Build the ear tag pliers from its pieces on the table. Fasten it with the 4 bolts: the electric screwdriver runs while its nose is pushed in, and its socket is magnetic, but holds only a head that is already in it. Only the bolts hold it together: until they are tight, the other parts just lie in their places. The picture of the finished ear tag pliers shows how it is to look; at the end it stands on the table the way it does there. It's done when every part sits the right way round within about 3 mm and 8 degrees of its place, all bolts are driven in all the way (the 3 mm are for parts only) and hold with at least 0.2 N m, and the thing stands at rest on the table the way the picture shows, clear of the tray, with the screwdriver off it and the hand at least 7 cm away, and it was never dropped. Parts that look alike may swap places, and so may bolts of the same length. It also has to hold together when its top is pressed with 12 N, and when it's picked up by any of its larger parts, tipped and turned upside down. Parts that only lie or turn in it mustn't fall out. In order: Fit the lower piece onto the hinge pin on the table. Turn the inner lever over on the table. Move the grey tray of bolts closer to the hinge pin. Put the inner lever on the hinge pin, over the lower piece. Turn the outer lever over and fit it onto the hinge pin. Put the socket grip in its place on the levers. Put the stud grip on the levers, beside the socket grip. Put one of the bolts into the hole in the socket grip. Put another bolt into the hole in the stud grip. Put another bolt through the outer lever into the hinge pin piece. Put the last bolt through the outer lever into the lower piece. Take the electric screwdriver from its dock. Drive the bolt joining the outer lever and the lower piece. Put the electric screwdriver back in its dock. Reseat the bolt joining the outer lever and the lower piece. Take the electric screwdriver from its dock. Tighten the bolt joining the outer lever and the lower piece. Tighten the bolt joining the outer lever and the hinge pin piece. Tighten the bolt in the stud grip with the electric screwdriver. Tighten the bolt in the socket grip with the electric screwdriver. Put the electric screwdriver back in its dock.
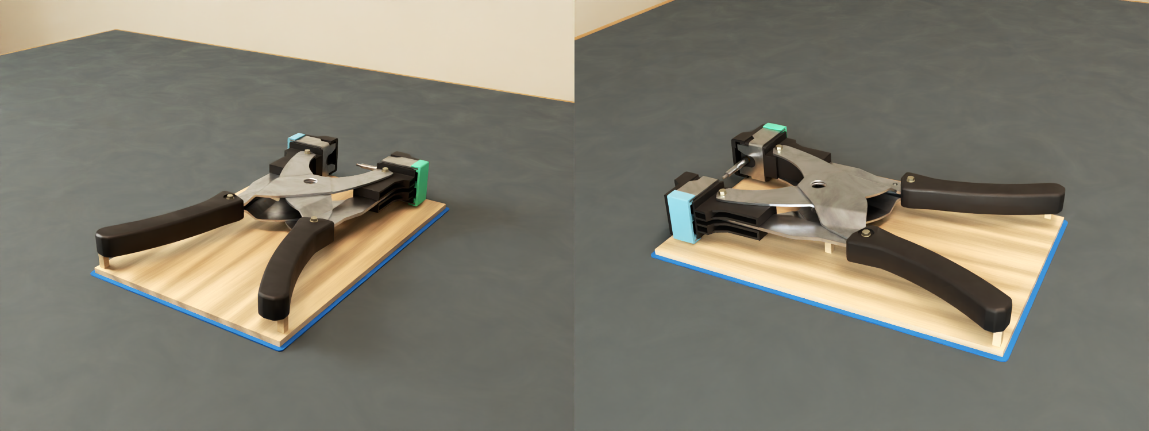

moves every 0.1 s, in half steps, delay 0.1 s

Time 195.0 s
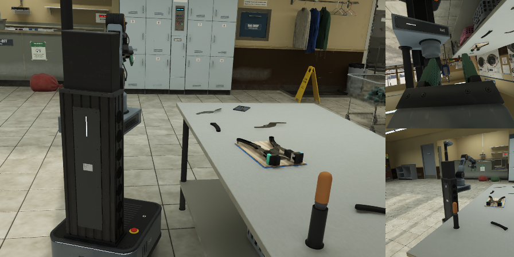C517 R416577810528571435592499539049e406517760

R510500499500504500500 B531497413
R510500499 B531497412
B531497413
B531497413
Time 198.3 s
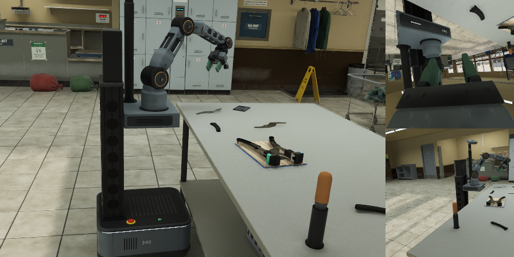C517 R536577795464571439585499448049e492517773

R500500498500502500500
hold
hold
B501500500
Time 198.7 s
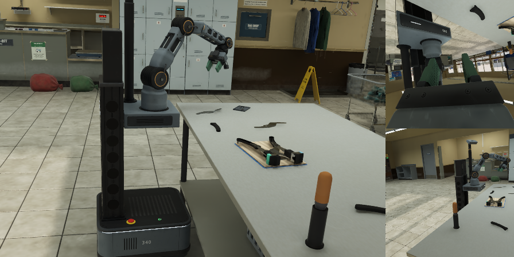C517 R536577795463571439585499447049e492517773

B503500500
B505500500
R500500500
hold
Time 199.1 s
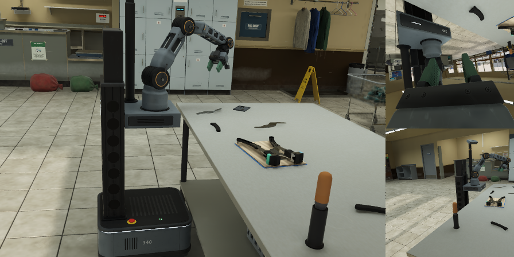C517 R537577795463571439585499447049e493517773

R496498501
hold
R502500500
hold
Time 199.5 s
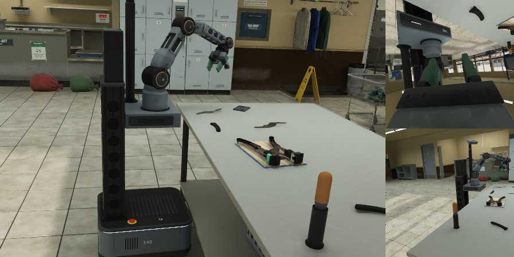C517 R537577795463571439585499447049e493517773

hold
hold
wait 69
R502504502500500500485
R505520507
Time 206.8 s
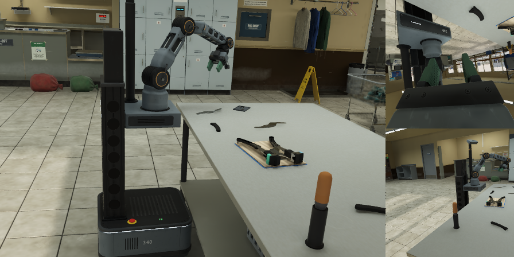C517 R537577795463570439585499447049e494517773

R510540513500502500500
R513562518
R515574522500502500500
R518584528500502500500
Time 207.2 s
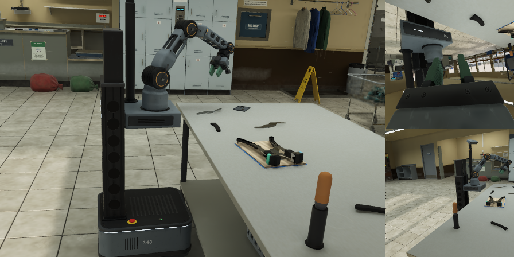C517 R539586798463570440585499447034e497521776

R521590529502502500500
R523594529502504500500
R523596529
R521596531500502500500
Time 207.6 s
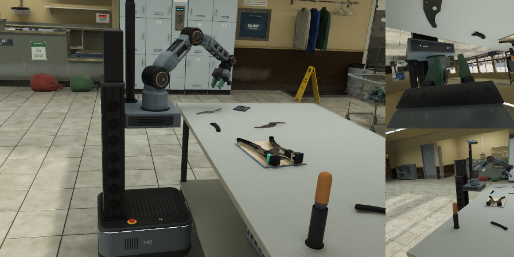C517 R543602803462571440584499445034e505530783

R519592532500502500500
R518582526502502500500
R517570518502502498500
R512552510
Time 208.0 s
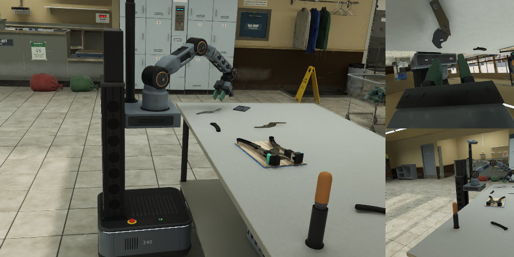C517 R547622810460570441583500444034e512545790

R507534507
R503516504
hold
hold
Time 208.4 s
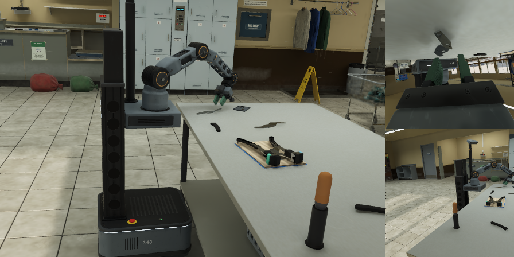C517 R549630811461571441582499443034e514551793

hold
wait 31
R500502500
R500508500
R502516500
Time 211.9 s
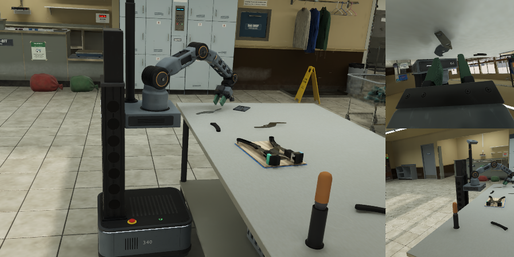C517 R549630811461571441582499443034e514551792

R502524498500502502500
R502530498
R500528500
R500522502
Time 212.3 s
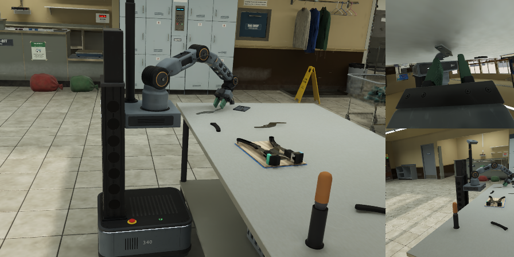C517 R549635811459571442582500443034e515554793

R500514500
R500510498
hold
R500502500
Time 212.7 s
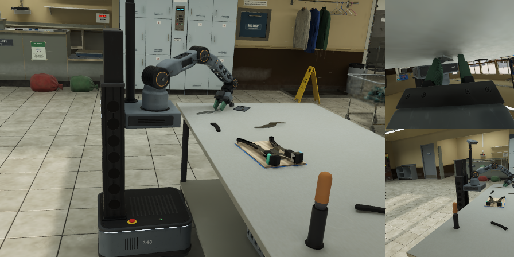C517 R549638811460571442582500443034e516556794

R500500500500500500493
hold
hold
R500500500500500500504
R500500500500500500493
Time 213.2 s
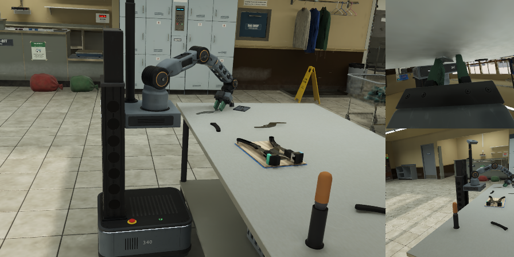C517 R549638811460571442582500443027e516556794

hold
hold
R500498500500500500504
R500500500500500500504
R500500500500500500504
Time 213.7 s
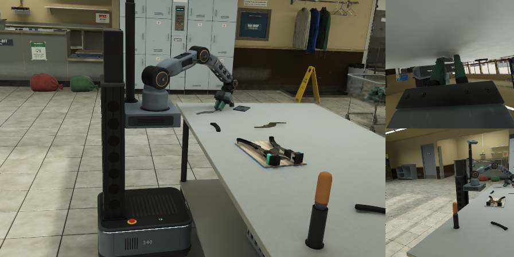C517 R549638811460571442582500443020e516556794

hold
R500500500500500500504
hold
R500500500500500500504
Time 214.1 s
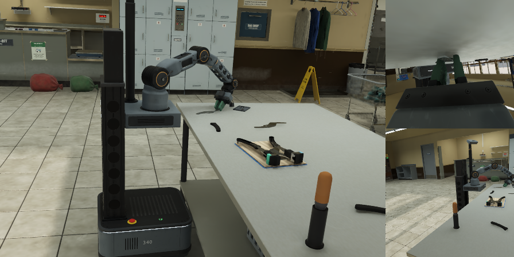C517 R549638811460571442582500443018e516556794

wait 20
R500498500
R500490500504498499500
R500480498508498499500
R498464498516494498500
R497452496526490498500
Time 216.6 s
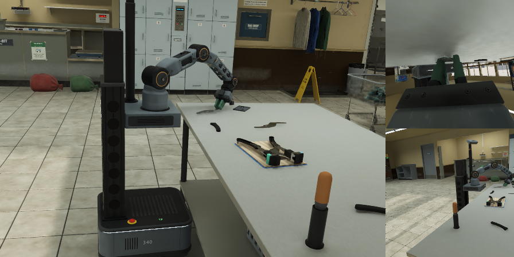C517 R549636811461572443583501444018e515554793

R495442495542484498500
R495436491552482498500
R492434489560478497500
R492438489562478497500
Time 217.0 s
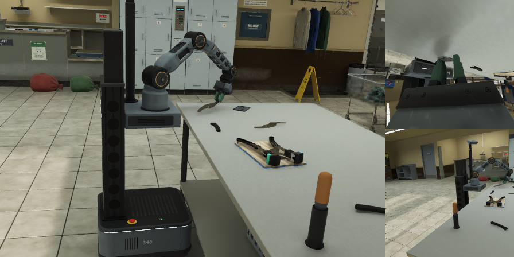C517 R548625810467586462588514455018e509536784

R490442489562478497500
R490446489562478497500
R490450489562476497500
R491454491562476495500
